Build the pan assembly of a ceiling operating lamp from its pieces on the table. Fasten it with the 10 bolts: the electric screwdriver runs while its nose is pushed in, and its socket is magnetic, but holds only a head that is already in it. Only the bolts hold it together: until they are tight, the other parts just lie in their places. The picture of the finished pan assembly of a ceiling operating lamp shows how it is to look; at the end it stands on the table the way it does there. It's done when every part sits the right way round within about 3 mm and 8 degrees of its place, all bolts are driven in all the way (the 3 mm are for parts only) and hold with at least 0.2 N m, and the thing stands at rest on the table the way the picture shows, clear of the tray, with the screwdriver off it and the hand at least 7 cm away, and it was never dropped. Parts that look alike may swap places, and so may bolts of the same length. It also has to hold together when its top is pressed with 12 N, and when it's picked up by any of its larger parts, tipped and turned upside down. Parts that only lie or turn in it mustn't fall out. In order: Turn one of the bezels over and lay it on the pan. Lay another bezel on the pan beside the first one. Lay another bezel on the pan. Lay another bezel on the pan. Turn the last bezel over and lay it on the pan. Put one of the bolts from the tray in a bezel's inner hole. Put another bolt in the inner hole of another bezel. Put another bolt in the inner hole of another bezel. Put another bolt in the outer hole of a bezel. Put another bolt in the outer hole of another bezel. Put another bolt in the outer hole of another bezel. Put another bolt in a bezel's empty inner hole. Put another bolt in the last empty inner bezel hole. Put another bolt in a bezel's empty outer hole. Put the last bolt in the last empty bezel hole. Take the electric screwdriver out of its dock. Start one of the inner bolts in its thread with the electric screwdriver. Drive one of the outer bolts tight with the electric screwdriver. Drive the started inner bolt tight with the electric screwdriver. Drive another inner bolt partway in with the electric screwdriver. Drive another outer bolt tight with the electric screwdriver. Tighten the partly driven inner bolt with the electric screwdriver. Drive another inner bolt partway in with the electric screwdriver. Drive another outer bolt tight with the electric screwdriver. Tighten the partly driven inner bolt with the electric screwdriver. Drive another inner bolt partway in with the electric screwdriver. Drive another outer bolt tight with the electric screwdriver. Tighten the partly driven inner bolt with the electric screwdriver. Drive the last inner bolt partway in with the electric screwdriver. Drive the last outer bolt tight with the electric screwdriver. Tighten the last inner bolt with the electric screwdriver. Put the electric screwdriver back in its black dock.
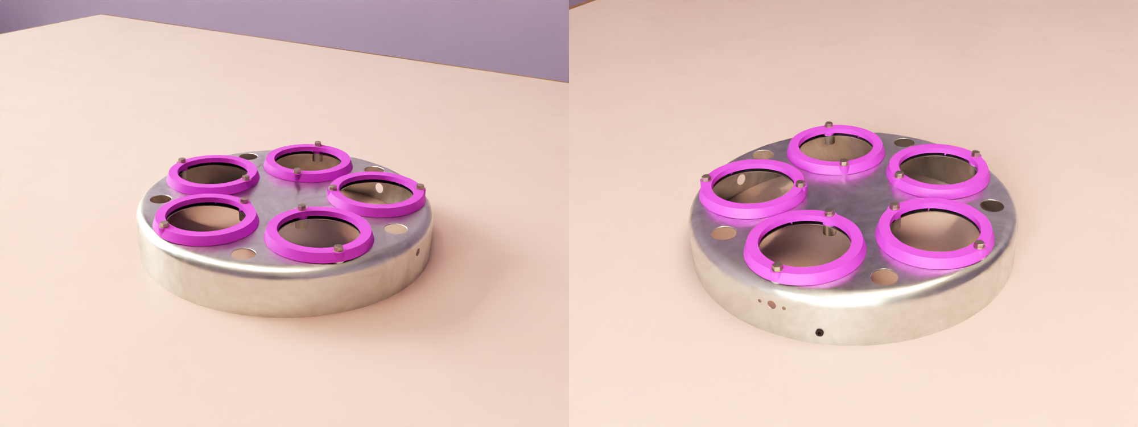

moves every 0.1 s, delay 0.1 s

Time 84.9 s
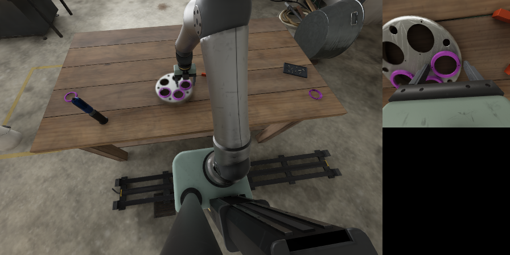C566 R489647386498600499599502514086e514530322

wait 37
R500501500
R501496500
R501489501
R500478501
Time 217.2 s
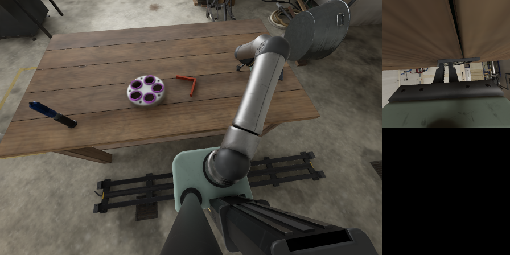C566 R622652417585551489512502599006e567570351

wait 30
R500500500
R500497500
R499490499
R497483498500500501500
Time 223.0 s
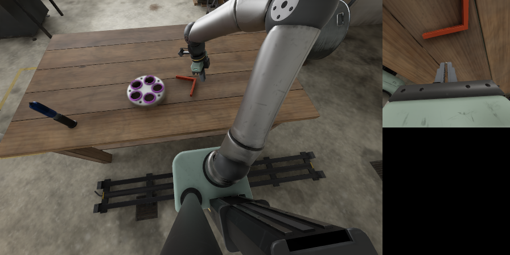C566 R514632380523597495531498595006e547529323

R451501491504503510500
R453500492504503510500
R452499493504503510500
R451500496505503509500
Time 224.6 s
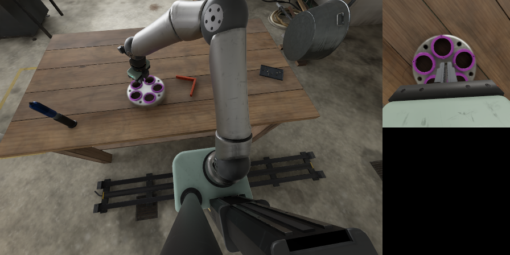C566 R429636381472594520547495588006e517539334

R498511501
R500507499
hold
hold
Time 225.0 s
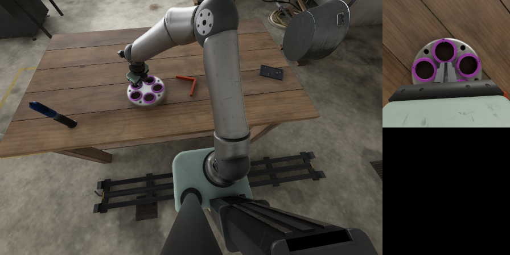C566 R426640381470593521548496588006e514541335

hold
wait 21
R500501500
R499504500
R499507501
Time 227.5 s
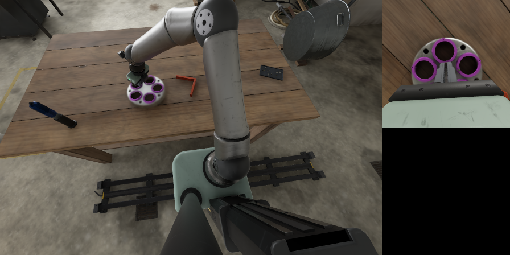C566 R426641381470593521548495588006e514541335

R500507501
R500506500
hold
hold
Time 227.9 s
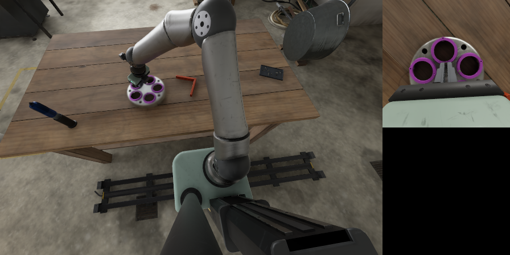C566 R426643381470593521548495588006e513542336

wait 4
R500501500
R500503500
R500504500
R500503500
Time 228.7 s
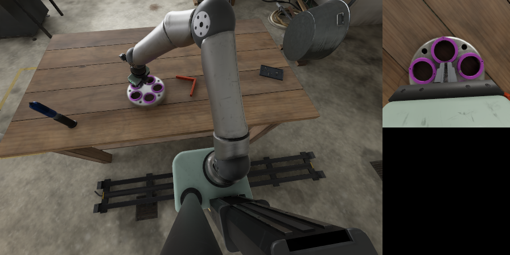C566 R426644381470593521548496588006e512542336

hold
hold
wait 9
R500501500
R501503500
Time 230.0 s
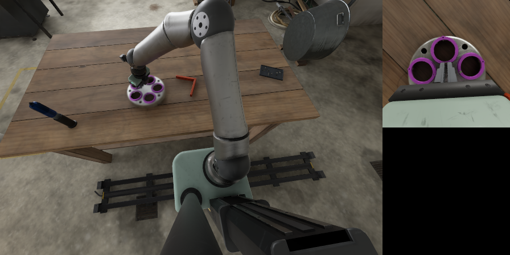C566 R426645381470593521548495588006e512542336

hold
R499501500
hold
R499501499
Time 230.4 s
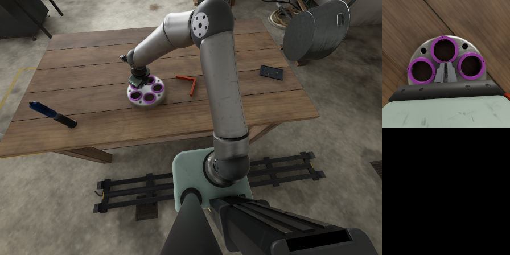C566 R426646381471593521548495588006e512542336

R499500498
R500500498
R501500499
R502500501
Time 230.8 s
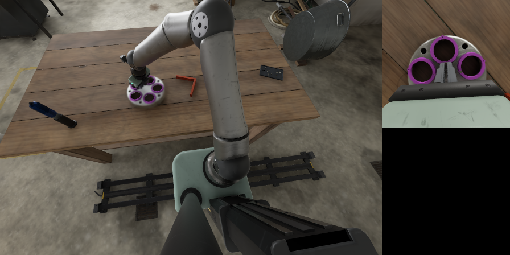C566 R426645381470593521548495588006e512542336

hold
R500501502
hold
R499501500
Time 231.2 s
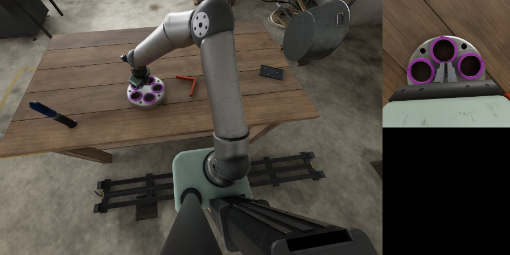C566 R426645381470593521548496588006e512542336

R499501499
hold
hold
R500501499
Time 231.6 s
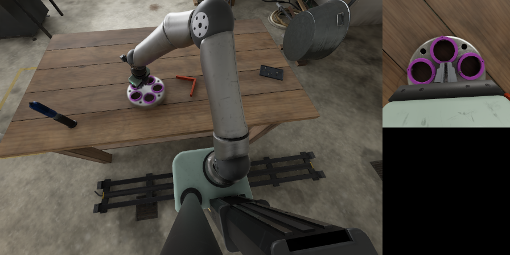C566 R426645381470593521548495588006e512542336

hold
hold
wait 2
R500501500500500500514
R500501500500500500504
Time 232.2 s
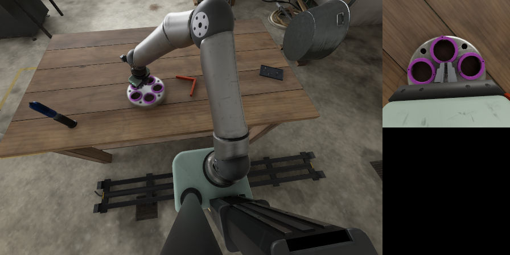C566 R426645381470593521548495588006e512542336

hold
hold
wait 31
R500499500
R500497500
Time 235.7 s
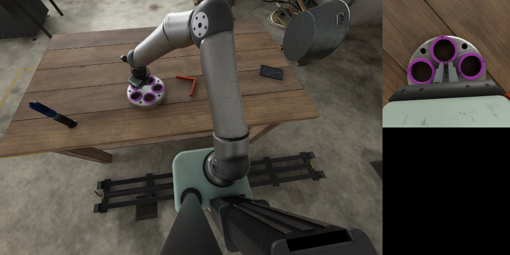C566 R426646381470593521548495588010e512542336

R501491500
R503485500500499499500
R511482502499498498500e515495499
R522482505498497497504
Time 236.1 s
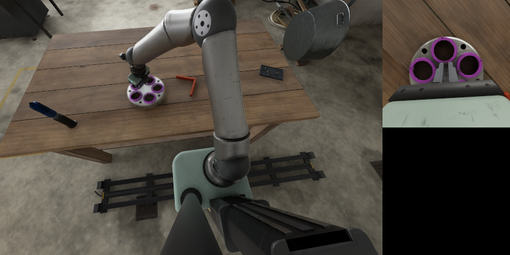C566 R427642381471593521548495588010e514541335

R533486507497495495500
R541492508496493493497
R548497509496492492500
R552498509496492491500
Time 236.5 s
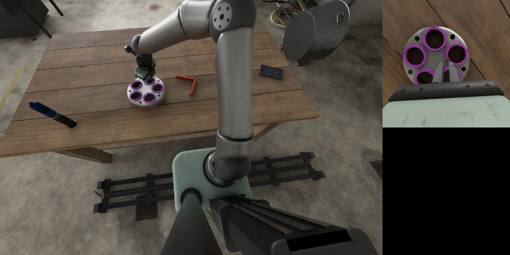C566 R440636384476596515541495591011e524539335

R553497508496492491500e528499501
R554497508496493491500
R554497508497493491500
R552498508497492491504
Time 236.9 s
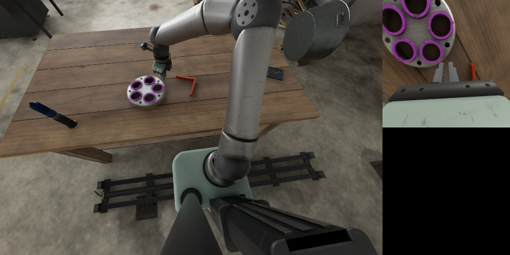C566 R464634387488599508529496596011e536538335

R553498509497492491500
R553498510497493490497e519500497
R552499510498493490500
R552501510498492491500
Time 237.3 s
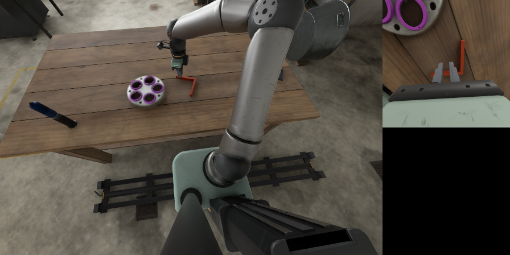C566 R488633391501600503517497599012e545537333

R551500508499492490500
R551500508499493490500
R551500508499493490500e513500496
R550499508499492491500
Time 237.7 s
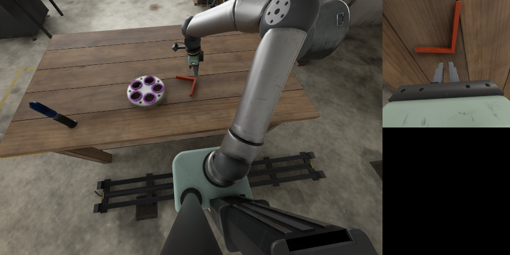C566 R511633395515599501505498600012e551536331

R550498508500492491500
R551498509500493490500
R552499509500493490500
R551499508500492490500e512500495
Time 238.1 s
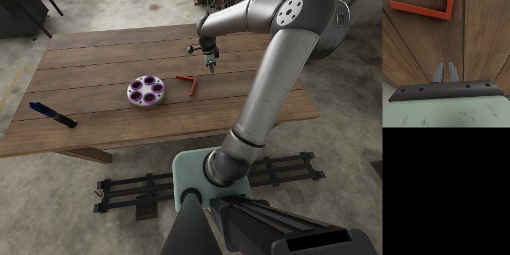C566 R534632399529596503493499600012e556536329

R551499507501492490500
R551499508501493491500
R552497508502493491500
R553497508502493490500
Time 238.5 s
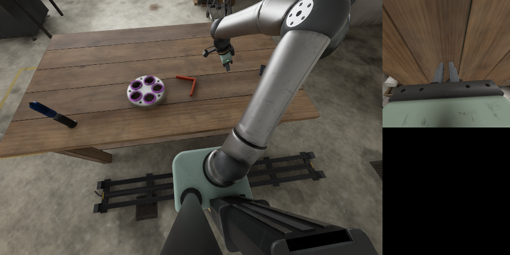C566 R557632403541591508481500598012e561535326

R551499509502492490500e512501495
R549500510502492491500
R548503508503493491500
R547507506503493491500
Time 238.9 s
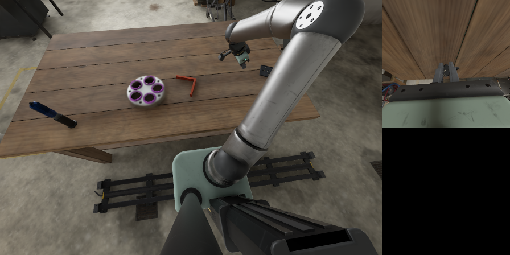C566 R580631407552584516470501595012e566536324

R548510506503493491500e513506499
R549510508504492491500
R548511509504492491500
R548512510504493492500
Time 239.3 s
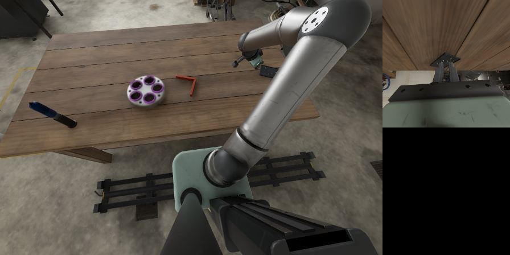C566 R604635411562574527458502591012e572539324

R548511510504493492500e518513503
R548511508504493492500
R542513507504494493500
R532515507504495495500
